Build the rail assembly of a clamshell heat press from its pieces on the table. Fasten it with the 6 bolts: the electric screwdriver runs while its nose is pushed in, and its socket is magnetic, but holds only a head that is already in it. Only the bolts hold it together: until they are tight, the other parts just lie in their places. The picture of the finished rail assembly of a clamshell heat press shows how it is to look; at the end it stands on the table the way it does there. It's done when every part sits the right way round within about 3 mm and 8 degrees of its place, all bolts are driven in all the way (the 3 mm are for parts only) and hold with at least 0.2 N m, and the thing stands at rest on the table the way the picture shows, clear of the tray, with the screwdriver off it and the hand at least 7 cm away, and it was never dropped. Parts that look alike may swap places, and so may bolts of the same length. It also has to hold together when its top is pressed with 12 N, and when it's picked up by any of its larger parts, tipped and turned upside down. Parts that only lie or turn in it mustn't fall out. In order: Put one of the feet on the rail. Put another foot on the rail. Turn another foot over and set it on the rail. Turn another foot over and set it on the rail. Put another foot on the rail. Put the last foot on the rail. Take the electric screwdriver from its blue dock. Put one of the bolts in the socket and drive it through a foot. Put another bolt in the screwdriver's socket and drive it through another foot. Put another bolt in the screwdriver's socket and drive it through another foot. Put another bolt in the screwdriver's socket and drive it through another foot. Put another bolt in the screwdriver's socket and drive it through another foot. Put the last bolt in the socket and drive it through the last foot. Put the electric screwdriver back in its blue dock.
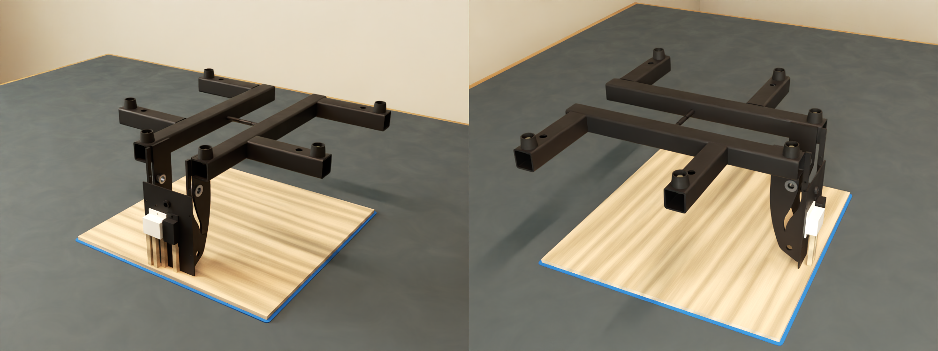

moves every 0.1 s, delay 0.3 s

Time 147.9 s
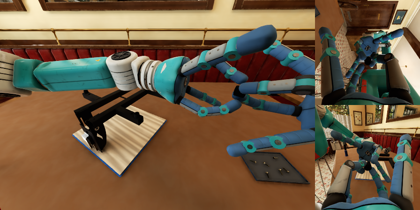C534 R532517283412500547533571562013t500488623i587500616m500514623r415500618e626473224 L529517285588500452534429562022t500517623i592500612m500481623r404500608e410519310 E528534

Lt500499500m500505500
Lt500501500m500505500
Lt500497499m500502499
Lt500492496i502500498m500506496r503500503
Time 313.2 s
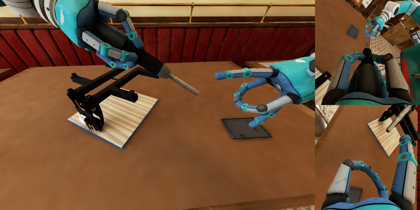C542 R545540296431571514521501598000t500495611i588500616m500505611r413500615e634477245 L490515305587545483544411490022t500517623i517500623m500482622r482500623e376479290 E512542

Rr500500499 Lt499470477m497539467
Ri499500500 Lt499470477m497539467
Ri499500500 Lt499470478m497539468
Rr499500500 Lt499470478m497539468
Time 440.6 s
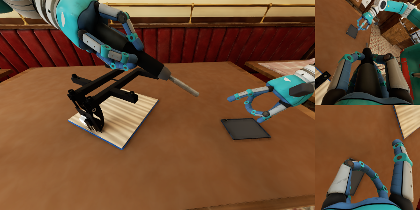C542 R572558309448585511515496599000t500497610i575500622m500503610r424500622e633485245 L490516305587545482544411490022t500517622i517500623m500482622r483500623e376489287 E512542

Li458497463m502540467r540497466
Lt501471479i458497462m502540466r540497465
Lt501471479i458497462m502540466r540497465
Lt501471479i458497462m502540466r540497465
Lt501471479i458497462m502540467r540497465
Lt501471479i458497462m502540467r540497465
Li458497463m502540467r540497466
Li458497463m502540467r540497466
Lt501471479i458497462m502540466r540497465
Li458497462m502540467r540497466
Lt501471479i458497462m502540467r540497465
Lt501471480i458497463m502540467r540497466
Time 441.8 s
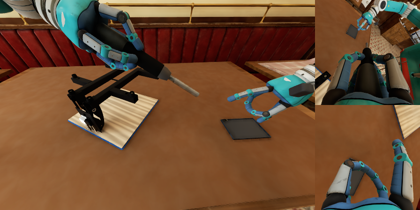C542 R572558309448585511515496599000t500497610i575500622m500503610r424500622e633485245 L490516305587545482544411490022t500517622i517500623m500482622r483500623e376489287 E512542

Lt501471479i458497462m502540466r540497465
Lt501471479i458497462m502540466r540497465
Lt501471479i458497462m502540467r540497465
Lt501471479i458497462m502540467r540497465
Lt501471479i458497462m502540467r540497465
Lt501471480i458497463m502540467r540497466
Lt501471480i458497463m502540467r540497466
Lt501471479i458497462m502540466r540497465
Lt501471480i458497462m502540467r540497466
Lt501471479i458497462m502540467r540497465
Lt501471479i458497462m502540467r540497465
Lt501471480i458497463m502540467r540497466
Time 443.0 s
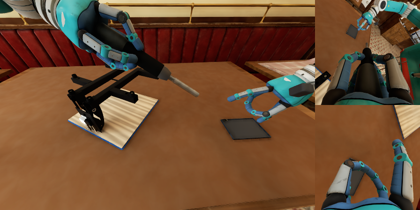C542 R572558309448585511515496599000t500497610i575500622m500503610r424500622e633485245 L490516305587545482544411490022t500517622i517500623m500482622r483500623e376489287 E512542

Lt501471480i458497463m502540467r540497466
Lt501471480i458497462m502540467r540497466
Lt501471480i458497462m502540467r540497466
Lt501471480i458497462m502540467r540497466
Lt501471479i458497462m502540467r540497465
Lt501471479i458497462m502540467r540497465
Li458497462m502540467r540497465
Li458497462m502540467r540497465
Li458497462m502540467r540497465
Li458497462m502540467r540497465
Li458497462m502540467r540497465
Li458497462m502540467r540497465
Li458497462m502540467r540497465
Lt501471480i458497462m502540467r540497465
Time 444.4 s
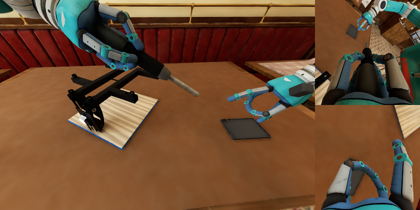C542 R572558309448585511515496599000t500497610i575500622m500503610r424500622e633485245 L490516305587545482544411490022t500517622i517500623m500482622r483500623e376489287 E512542

Lt501471480i458497462m502540467r540497465
Li458497462m502540467r540497465
Li458497462m502540467r540497465
Li458497462m502540467r540497465
Li458497462m502540467r540497465
Li458497462m502540467r540497465
Li458497462m502540467r540497465
Li458497462m502540467r540497465
Li458497462m502540467r540497465
Li458497462m502540467r540497465
Lt501471480i458497462m502540467r540497466
Lt501472480i458497462m502540467r540497466
Lt501472480i458497462m502540467r540497466
Lt501472480i458497462m502540467r540497466
Lt501471480i458497462m502540467r540497465
Lt501472480i458497462m502540467r540497465
Lt501472480i458497462m502540467r540497466
Lt501472480i458497462m502540467r540497466
Lt501472480i458497462m502540467r540497465
Lt501472480i458497462m502540467r540497465
Lt501472480i458497462m502540467r540497465
Lt501472480i458497462m502540467r540497466
Lt501472480i458497462m502540467r540496466
Lt501472480i458497462m502540467r540496465
Lt501472480i458497462m502540467r540496465
Lt501472480i458497462m502540467r540496465
Lt501472480i458497462m502540467r540496466
Lt501472480i458497462m502540467r540496466
Lt501472480i458497462m502540467r540496465
Lt501472480i458497462m502540467r540496465
Lt501472480i458497462m502540467r540496465
Lt501472480i458497462m502540467r540496465
Lt501472480i458497462m502540467r540496465
Lt501472480i458497462m502540467r540496465
Lt501472480i458497462m502540467r540496465
R500497500 Lt501472480i458497462m502540467r540496465
R502493502500499499500 Lt501472480i458497462m502540467r540496465
R504490505500498497500i501500499 Lt501472480i458497462m502540467r540496465
R506493511501496493500t500502497i508500496m500496495r493500496 Lt501472480i458497462m502540467r540496465
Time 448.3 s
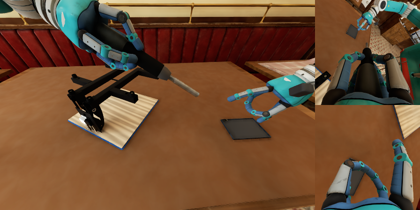C542 R572558309448585511515496599000t500497610i575500622m500503610r424500622e633485245 L490516305587545482544411490022t500517622i517500623m500482622r483500623e376489287 E512542

R508502517502492487500t500494500i515500491m500505499r486500492 Lt501472480i458497462m502540467r540496465
R510515521502486480500t500490501i516500490m500510501r486500492 Lt501472480i458497462m502540467r540496465
R510525522501483475500i515500489m500510502r489500493 Lt501472480i458497462m502540467r540496465
R508531519499482474500r490500493 Lt501472480i458497462m502540467r540496465
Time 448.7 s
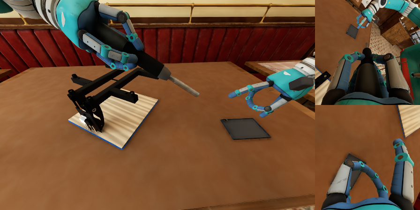C542 R575557314457590509507493600000t500496609i581500619m500504609r419500619e630483250 L490516305587546482544411490022t500517622i517500623m500482622r483500623e376489287 E512542

R506531515499483477500i505500496 Lt501472480i458497462m502540467r540496465
R504527510499487483500i503500498 Lt501472480i458497462m502540467r540496465
R503521505499492489500 Lt501472480i458497462m502540467r540496465
R502514502499496494500 Lt501472480i458497462m502540467r540496465
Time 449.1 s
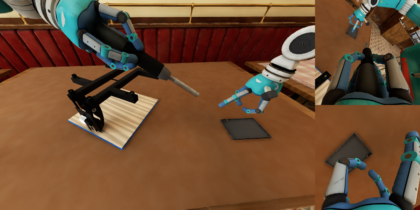C542 R579571322490599502479496598013t500487611i595500609m500513611r406500610e616485264 L490516305587545482544411491022t500517622i517500623m500482622r483500623e376489287 E512542

R500508500 Lt501472480i458497462m502540467r540496465
R500503499 Lt501472480i458497462m502540467r540496465
Lt501472480i458497462m502540467r540496465
Lt501472480i458497462m502540467r540496465
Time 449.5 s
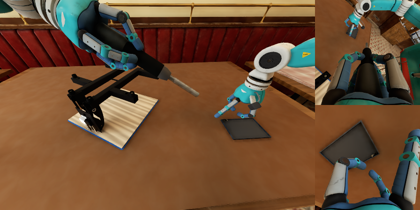C542 R580578324501600499471501596013t500487611i597500608m500514611r404500609e609489268 L490516305587546482545411490022t500517622i517500623m500482622r483500623e376489287 E512542

Lt501472480i458497462m502540467r540496465
Lt501472480i458497462m502540467r540496465
Lt501472480i458497462m502540467r540496465
Lt501472480i458497462m502540467r540496465
Lt501472480i458497462m502540467r540496465
Lt501472480i458497462m502540467r540496465
Lt501472480i458497461m502540467r540496465
Lt501472480i458497461m502540467r540496465
Lt501472480i458497462m502540467r540496465
Lt501472480i458497462m502540467r540496465
Lt501472480i458497462m502540467r540496465
Lt501472480i458497461m502540467r540496465
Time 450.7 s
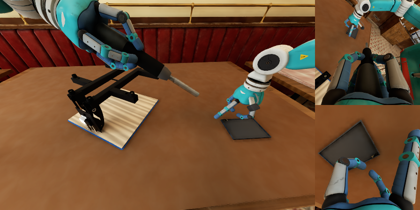C542 R580579324500600500471500596013t500487611i597500608m500514611r404500609e609489268 L490516305587545482544411490022t500517622i517500623m500482622r483500623e376489287 E512542

Lt501472480i458497461m502540467r540496465
Lt501472480i458497462m502540467r540496465
Lt501472480i458497462m502540467r540496465
Lt501472480i458497462m502540467r540496465
Lt501472480i458497461m502540467r540496465
Lt501472480i458497461m502540467r540496465
Lt501472480i458497462m502540467r540496465
Lt501472480i458497462m502540467r540496465
Lt501472480i458497462m502540467r540496465
Lt501472480i458497461m502540467r540496465
Lt501472480i458497461m502540467r540496465
Li458496462m502540468r540496466
Lt501472480i458496462m502540467r540496465
Lt501472480i458496461m502540467r540496465
Lt501472480i458497461m502540467r540496465
Li458496462m502540468r540496466
Lt501472480i458496462m502540467r540496465
Lt501472480i458496461m502540467r540496465
Lt501472480i458496461m502540467r540496465
Li458496462m502540468r540496466
